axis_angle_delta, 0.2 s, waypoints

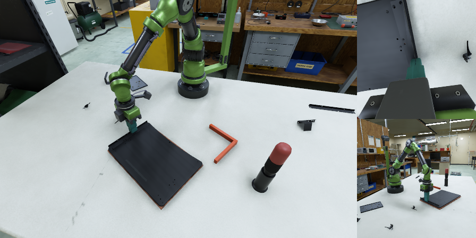R 158 -388 34, -1 -1 -100, -95 -31 1, 0. Camera 678 -441 542, -65 33 -69, 47 88 -2

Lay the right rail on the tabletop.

rotation: 0.63 0.18 0.75 0.6; gripper: 0.3
